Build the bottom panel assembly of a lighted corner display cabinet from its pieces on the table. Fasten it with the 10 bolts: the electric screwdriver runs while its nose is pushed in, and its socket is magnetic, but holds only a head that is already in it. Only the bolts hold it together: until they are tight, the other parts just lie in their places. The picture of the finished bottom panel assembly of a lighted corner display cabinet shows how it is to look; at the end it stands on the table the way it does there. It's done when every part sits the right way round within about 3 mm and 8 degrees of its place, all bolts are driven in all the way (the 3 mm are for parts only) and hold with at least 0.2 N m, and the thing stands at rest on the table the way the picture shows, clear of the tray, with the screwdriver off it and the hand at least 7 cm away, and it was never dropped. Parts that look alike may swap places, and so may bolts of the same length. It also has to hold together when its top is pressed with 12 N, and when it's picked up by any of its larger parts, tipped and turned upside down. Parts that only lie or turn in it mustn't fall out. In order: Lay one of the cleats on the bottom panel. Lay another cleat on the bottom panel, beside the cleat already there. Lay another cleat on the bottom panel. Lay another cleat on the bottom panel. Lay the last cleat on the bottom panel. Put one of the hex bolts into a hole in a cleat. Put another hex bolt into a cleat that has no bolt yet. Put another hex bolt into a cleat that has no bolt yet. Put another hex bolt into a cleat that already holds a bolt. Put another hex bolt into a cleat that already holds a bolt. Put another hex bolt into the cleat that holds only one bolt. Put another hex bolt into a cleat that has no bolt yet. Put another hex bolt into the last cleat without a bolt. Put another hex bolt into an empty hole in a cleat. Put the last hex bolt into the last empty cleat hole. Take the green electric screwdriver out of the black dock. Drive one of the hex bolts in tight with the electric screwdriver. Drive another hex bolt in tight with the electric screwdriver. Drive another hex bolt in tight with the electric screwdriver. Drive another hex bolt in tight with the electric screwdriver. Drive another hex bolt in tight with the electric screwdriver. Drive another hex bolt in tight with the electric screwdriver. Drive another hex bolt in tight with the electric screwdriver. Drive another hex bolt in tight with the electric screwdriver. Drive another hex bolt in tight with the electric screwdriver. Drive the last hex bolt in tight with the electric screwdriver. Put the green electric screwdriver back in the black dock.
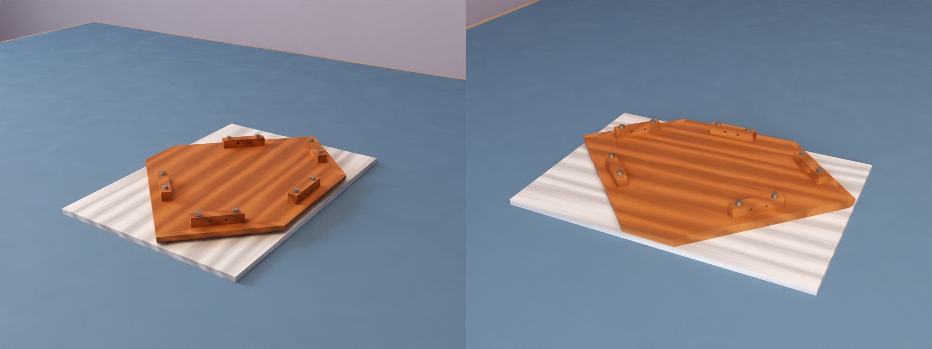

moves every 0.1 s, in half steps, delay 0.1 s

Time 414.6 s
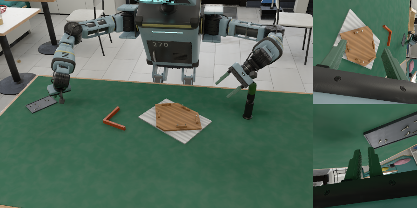C536 R354737601459575552417494444014e383665642 L569695538424561480436433538069e646666617

R445520517516494503500
R468524509510496501500
R486522504
R496516501
R500508500
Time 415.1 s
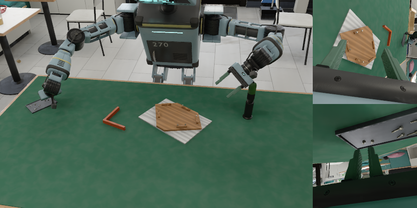C536 R341743605456567560420501440014e386672638 L569695538424562480436433538069e646666618

hold
hold
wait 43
R500502500
R498506499
R498510499
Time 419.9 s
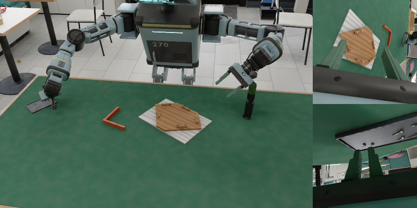C536 R340744605456567560420501440014e386673638 L569695538424561480436433538069e646666617

R500512500
R500510500
R500508500
R499504502
R497500503499500502500
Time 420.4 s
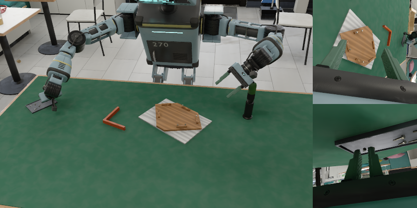C536 R340746605456567560420501440014e387675638 L569695538424561480436433538069e646666617

R496498505
R496500505
R496502505
R497504503
hold
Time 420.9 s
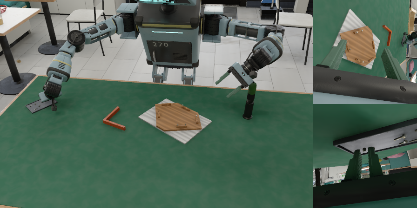C536 R339747606455567559420500440014e386674639 L569695538424561480436433538069e646666618

hold
R500502500500500500486
hold
hold
hold
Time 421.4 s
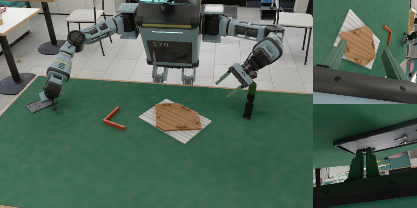C536 R339747607455567560420500440006e386675639 L569695538424561480436433538069e646666617

hold
R500502500
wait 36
R500496500
R501490498
R507478496499500498500
R521472494498498493500
R543472488497496489500
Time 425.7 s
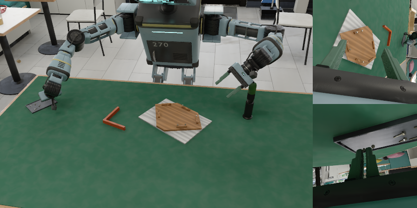C536 R340744606456567559420500440006e385673639 L569695538424561480436433538069e646666617

R567476481496494484500
R588482472496494480500
R600488468494492477500
R604492467493492475500
R606492468493492475500e505488491
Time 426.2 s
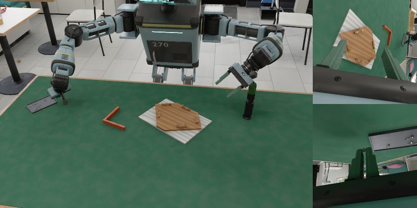C536 R360739600463576554425510435006e384667642 L569695538424561480436433538069e646666618

R604494469493490475500 Le500500500
R604494469493490475500
R603492464489490476500
R603502471491490476500
R605494469491490476500
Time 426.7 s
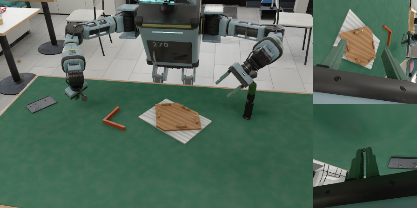C536 R388737591477587544435520427006e386664639 L569695538424562480436433538069e646666618

R605494469491490476500
R605494469491488476500
R604494467488488478500e522500475
R607494466488488478500 Le500500500
R607494466488488478500e528502471
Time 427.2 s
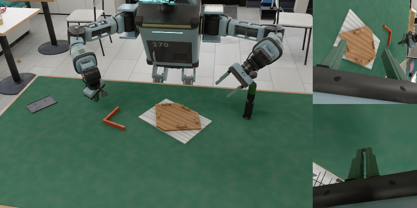C536 R417735583493594534448526418006e391665633 L569695538424562480436433538069e646666618

R604498469487488479500
R603492464486488479500
R604500467487488479500e533510468
R605498463486488479500
R605496465486488479500
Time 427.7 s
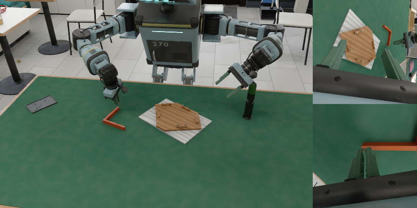C536 R446734573508597522463524410006e399667624 L569695538424561480436433538069e646666617

R605492465485488481500e543506469
R604500467485488481500
R604500467483488480500
R604500469482488482500e547512475
R602500468482488482500
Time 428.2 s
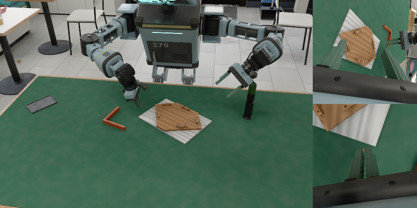C536 R475733564524596511478516404006e411671615 L569695538424561480436433538069e646667617

R602502466482488482500
R600506468482488482500e553520476
R604500467480488483500
R606500468480490483500
R606500468480490483500e568518483
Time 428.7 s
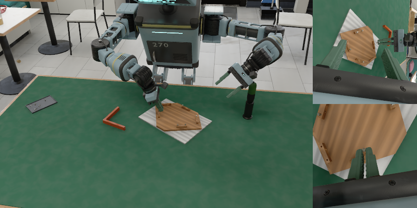C536 R504733555539592499492502400006e427675609 L569696538424562480436433538069e646667617

R606502468480490483500
R604502469479490485500
R599506470481490486500e575520494
R583510473483492488500
R565516478486494492500
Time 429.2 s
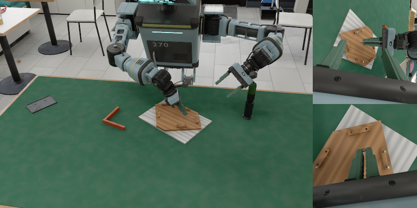C536 R533733546553584488501485401006e447681605 L569695538424562480436433538069e646666617

R540520485492496493500
R519522493495498496500
R505518497
R500510500
R500504500
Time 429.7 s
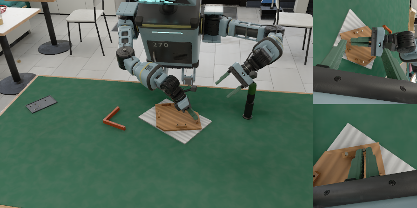C536 R543738543558580484503478403006e457686606 L569695538424561480436433538069e646666617

hold
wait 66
R498502499
R498504499
R498506499
R500506500
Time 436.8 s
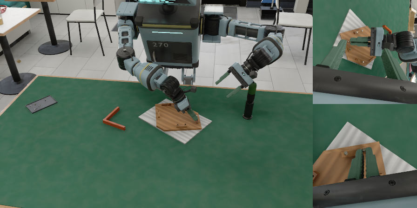C536 R543739543558580483503477403006e457686606 L569695538424561480436433538069e646666617

R500506500
R500506500
hold
hold
hold
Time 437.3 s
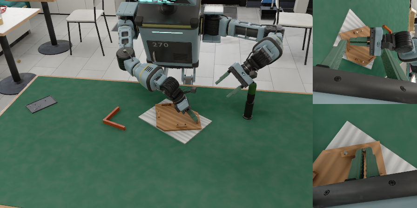C536 R543740543558580483503477403006e457687606 L569695538424561480436433538069e646666617

hold
hold
hold
hold
hold
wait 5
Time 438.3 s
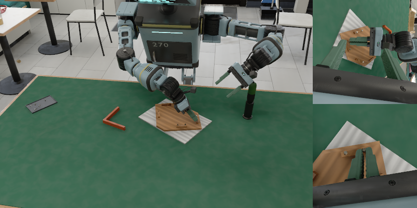C536 R543740543558580483503477403006e457687606 L569695538424561480436433538069e646666617

hold
hold
hold
hold
hold
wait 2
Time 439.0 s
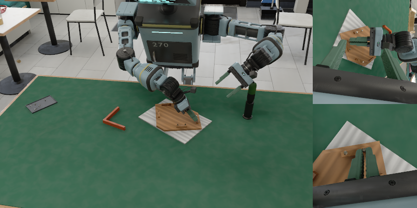C536 R543740543558580483503477403006e457687606 L569695538424561480436433538069e646666617

hold
hold
hold
hold
hold
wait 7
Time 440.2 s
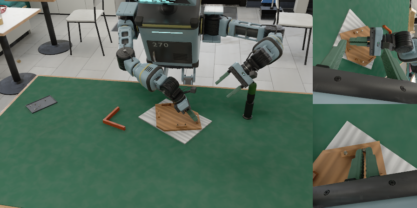C536 R543740543558580483503477403006e457687606 L569695538424561480436433538069e646666617

hold
hold
hold
hold
hold
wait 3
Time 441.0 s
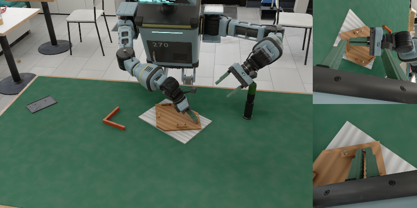C536 R543740543558580483503477403006e457687606 L569695538424561480436433538069e646666617

hold
hold
hold
hold
hold
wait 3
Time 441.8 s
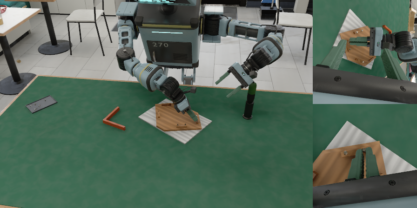C536 R543740543558580483503477403006e457687606 L569695538424561480436433538069e646666617

hold
hold
hold
hold
hold
hold
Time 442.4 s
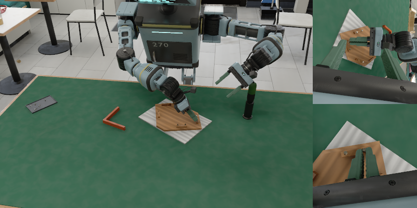C536 R543740543558580483503477403006e457687606 L569695538424561480436433538069e646666617

R500504500
R500500500
hold
R502500501500500500500
hold
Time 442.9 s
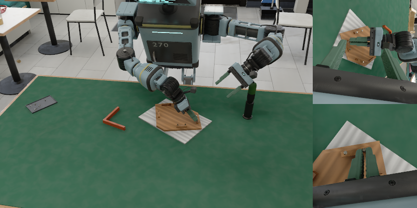C536 R543740543558580483503477403006e457687606 L569695538424561480436433538069e646666617

R502502501
R500504500
hold
hold
hold
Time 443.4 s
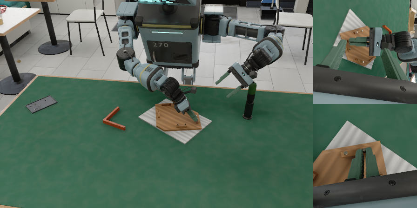C536 R543741543558580483503477403006e457687606 L569695538424561480436433538069e646666617

hold
hold
hold
hold
hold
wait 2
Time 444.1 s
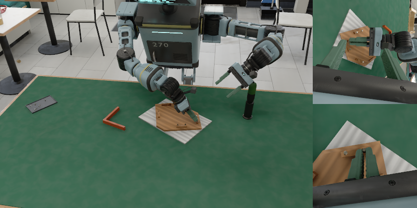C536 R543741543558580483503477403006e457687606 L569695538424561480436433538069e646666617

hold
hold
hold
hold
hold
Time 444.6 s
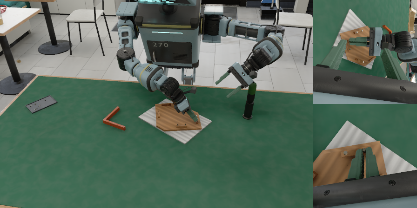C536 R543741543558580483503477403006e457687606 L569695538424561480436433538069e646666617

hold
hold
hold
hold
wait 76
R500502500501500502500
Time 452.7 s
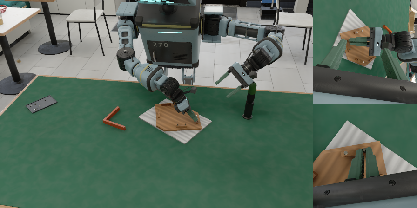C536 R543741543558580483503477403006e457687606 L569695538424561480436433538069e646666617

R500506500
R502508501503500505500
R500508500503500505515
R500504500501500504509
hold
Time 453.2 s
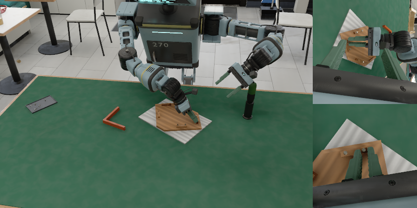C536 R543742543555582485504479402019e459687606 L569695538424561480436433538069e646666617

hold
hold
R500494500
R496486499
R485478502502502501500
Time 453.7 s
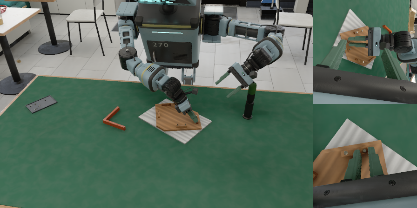C536 R543741543555582485504479402015e460686606 L569695538424561480436433538069e646666617

R472472508505502504500e468474494
R450472514508502507500
R429478520510504509500
R411486525513508512500
R401492528517510513500e425474504
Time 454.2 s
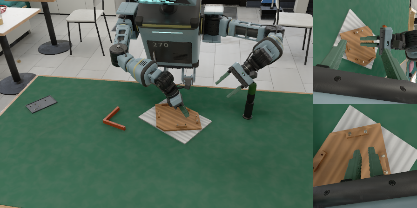C536 R530735547549586488502486401015e449681605 L569695538424561480436433538069e646666617

R397496529518510516500
R395498531518510518500
R395498535518510516500e432478517
R395500537518510516500
R395500535516508517500
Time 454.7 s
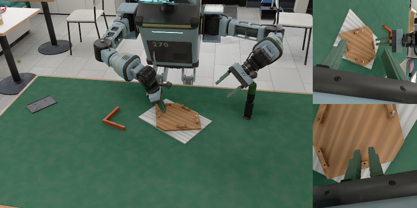C536 R501733555535594498493501400015e428674608 L569695538424561480436433538069e646666618

R396502533515510519500e443482522
R396498531515510519500
R395498531516510517500
R393500528516510517500e453482525
R393500528515510519500
